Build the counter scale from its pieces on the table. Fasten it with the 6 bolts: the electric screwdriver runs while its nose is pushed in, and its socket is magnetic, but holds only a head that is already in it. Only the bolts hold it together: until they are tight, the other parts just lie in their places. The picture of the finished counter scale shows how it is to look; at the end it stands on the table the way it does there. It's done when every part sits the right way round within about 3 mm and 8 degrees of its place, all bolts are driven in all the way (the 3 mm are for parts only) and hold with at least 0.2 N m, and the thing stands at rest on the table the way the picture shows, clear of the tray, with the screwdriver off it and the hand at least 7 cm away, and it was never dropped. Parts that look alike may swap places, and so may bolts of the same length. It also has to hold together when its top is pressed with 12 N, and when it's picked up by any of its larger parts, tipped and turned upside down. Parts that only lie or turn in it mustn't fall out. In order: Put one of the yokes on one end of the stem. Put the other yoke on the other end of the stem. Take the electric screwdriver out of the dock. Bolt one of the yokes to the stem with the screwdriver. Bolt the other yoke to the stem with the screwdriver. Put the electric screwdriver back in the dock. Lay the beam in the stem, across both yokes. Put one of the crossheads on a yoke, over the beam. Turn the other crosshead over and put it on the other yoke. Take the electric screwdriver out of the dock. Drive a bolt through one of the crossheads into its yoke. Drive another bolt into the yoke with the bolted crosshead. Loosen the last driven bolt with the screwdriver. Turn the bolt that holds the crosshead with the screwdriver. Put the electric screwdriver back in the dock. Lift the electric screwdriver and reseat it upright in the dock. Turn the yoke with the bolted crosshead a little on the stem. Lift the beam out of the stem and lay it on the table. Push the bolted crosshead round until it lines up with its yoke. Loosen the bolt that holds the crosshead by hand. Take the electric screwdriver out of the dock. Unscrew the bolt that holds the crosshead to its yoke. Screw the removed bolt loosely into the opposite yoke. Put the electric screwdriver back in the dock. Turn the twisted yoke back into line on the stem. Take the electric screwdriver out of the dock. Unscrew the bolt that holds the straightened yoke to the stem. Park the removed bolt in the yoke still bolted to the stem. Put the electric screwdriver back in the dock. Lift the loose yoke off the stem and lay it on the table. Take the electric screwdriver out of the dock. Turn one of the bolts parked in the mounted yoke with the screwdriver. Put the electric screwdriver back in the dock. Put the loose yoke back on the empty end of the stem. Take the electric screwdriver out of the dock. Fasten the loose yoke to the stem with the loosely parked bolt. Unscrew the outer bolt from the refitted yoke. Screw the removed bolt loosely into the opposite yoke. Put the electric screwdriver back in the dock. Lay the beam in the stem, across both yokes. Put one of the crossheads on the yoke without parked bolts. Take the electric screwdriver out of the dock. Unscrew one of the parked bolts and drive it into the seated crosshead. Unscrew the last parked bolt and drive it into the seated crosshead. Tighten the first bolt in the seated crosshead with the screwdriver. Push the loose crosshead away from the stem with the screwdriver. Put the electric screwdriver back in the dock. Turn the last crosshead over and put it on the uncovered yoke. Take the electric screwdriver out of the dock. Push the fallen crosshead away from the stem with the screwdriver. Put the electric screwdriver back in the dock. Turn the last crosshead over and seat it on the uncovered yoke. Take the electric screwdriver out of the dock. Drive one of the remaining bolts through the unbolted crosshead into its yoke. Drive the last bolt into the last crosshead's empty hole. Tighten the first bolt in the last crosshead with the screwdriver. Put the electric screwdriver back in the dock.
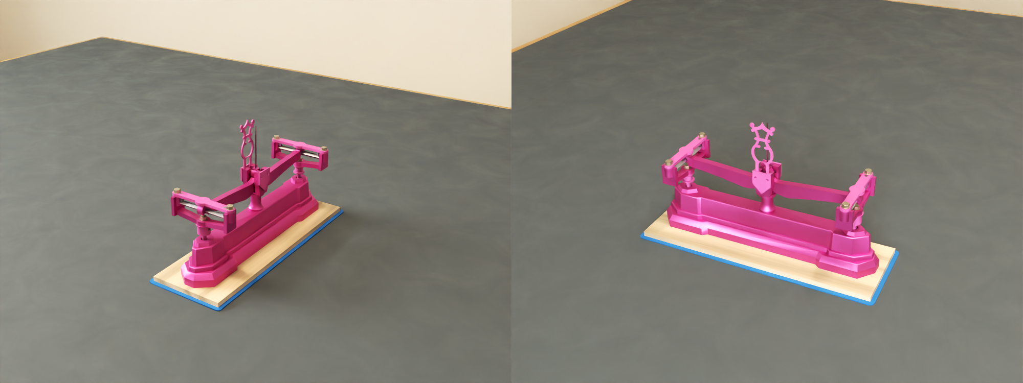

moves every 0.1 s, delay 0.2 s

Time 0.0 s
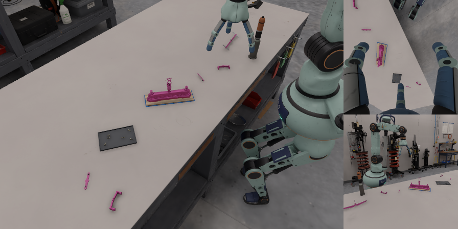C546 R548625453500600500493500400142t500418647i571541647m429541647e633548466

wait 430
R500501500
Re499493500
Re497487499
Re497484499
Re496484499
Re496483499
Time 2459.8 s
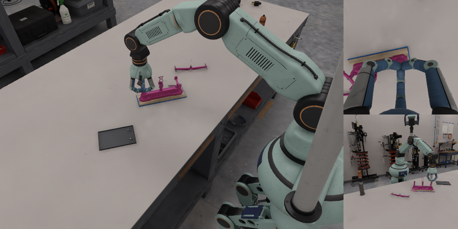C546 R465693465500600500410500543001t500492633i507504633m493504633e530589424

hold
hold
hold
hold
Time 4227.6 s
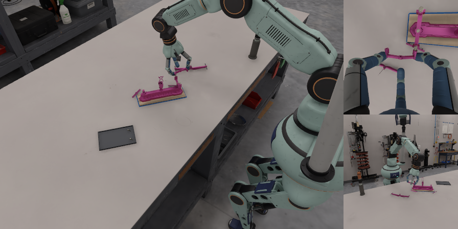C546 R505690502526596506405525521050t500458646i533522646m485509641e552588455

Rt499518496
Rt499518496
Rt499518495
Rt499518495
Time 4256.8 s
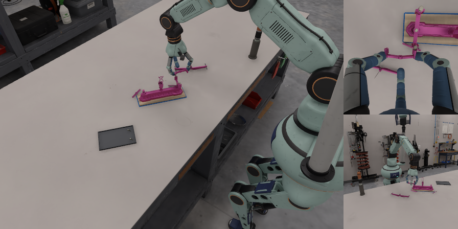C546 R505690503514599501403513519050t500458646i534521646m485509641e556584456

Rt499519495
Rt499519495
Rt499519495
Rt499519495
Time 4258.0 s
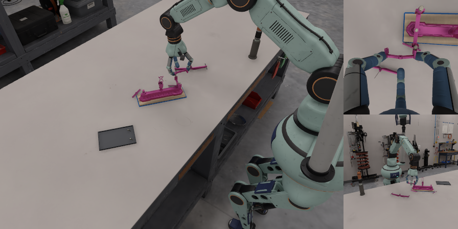C546 R505691503514599501403513519050t500458646i535521646m485509641e556584456

Rt499518496
Rt499518496
Rt499518495
Rt499518495
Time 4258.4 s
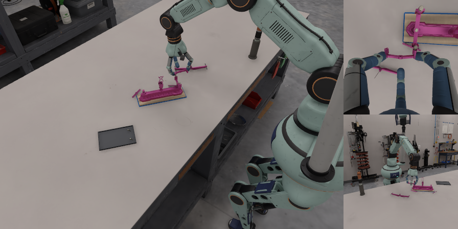C546 R505691503514599501403513519050t500458646i535521646m485509641e556584456

Rt499518496
Rt499518496
Rt499518496
Rt499518496
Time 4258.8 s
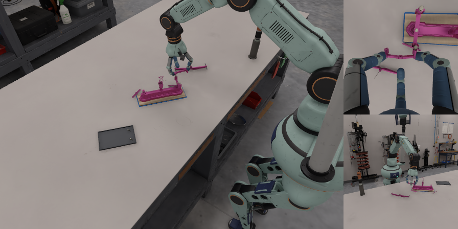C546 R505691503514599501403513519050t500458646i535521646m485509641e556584456

R500500500t499518496
Rt499518496
Rt499518495
Rt499518495
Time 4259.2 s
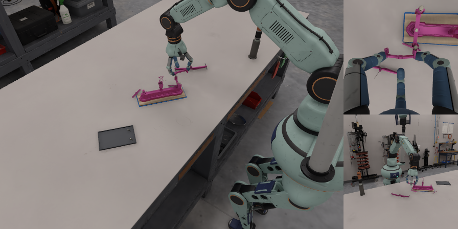C546 R505691503514599501403513519050t500458646i535521646m485509641e556584456

Rt499518496
Rt499518496
Rt499518496
Rt499518496
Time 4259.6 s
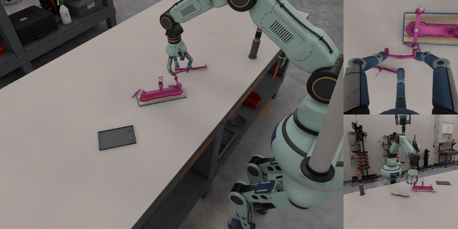C546 R505691503514599501403513519050t500458646i535521646m485509641e556584456

Rt499518496
Rt499518495
Rt499518495
Rt499518496
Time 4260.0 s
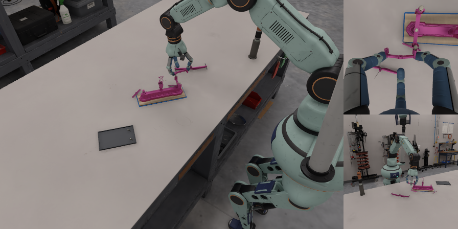C546 R505691503514599501403513519050t500458646i535521646m485509641e556584456

Rt499518496
Rt499518496
Rt499518496
Rt499518496
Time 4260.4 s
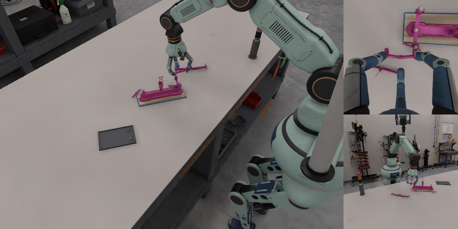C546 R505691503514599501403513519050t500458646i535521646m485509641e556584456

Rt499518495
Rt499518495
Rt499518496
Rt499518496
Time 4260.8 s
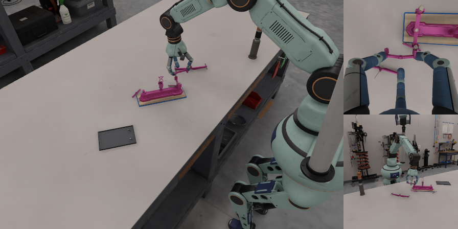C546 R505691503514599501403513519050t500458646i535521646m485509641e556584456

Rt499518496
Rt499518496
Rt499518496
Rt499518496
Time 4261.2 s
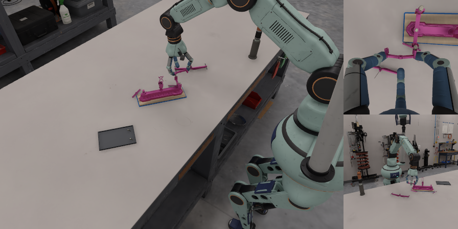C546 R505691503514599501403513519050t500458646i535521646m485509641e556584456

Rt499518495
Rt499518495
Rt499518496
Rt499518496
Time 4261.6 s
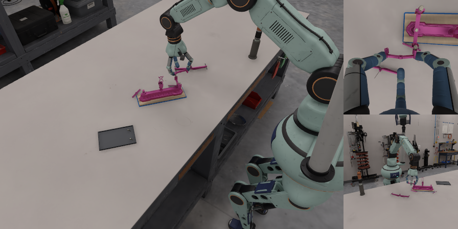C546 R505691503514599501403513519050t500458646i535521646m485509641e556584456

Rt499518496
Rt499518496
Rt499518496
Rt499518496
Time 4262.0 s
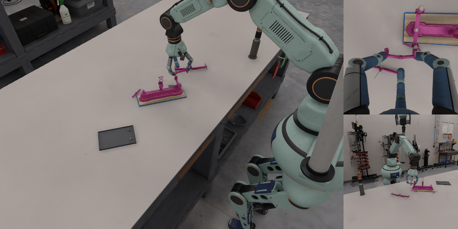C546 R505691503514599501403513519050t500458646i535521646m485509641e556584456

Rt499518496
Rt499518496
Rt499518496
Rt499518496
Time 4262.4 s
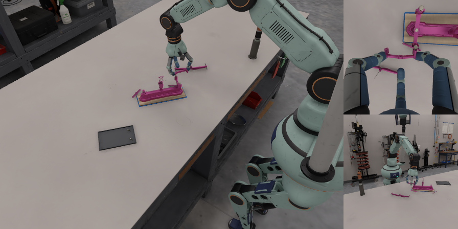C546 R505691503514599501403513519050t500458646i535521646m485509641e556584456

Rt499518495
R500499500500500499500t499518495
R500499500501500498500t499518496
R500499500501500497500t499518496
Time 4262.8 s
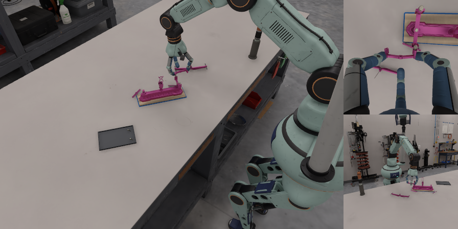C546 R505690503514599501403514519050t500458646i535521646m485509641e556584456

R500500499t499518496
Rt499518496
Rt499518495
Rt499518495
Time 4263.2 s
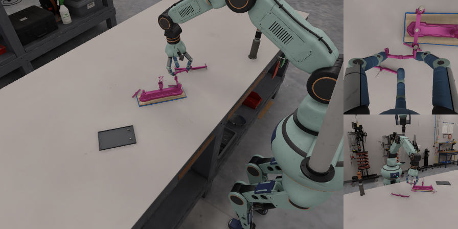C546 R505690503516599502403516520050t500458646i535521646m485509641e555585456

Rt499518496
Rt499518496
Rt499518496
Rt499518495
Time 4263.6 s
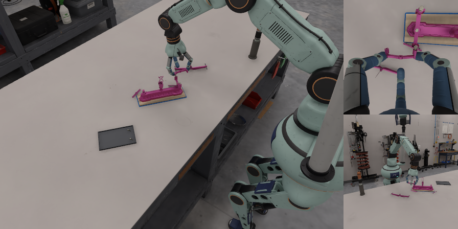C546 R505690503516599502403516520050t500458646i535521646m485509641e555585456

Rt499518495
Rt499518495
R500500500500500499500t499518496
R500499500501500498500t499518496
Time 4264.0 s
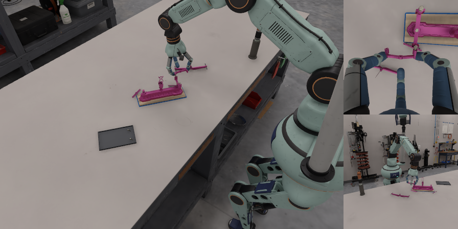C546 R505690503516599502403516520050t500458646i535521646m485509641e555585456

R500499499501500497500t499518496
R499499499501499497500t499518495
Rt499518495
R500500500500500499500t499518495
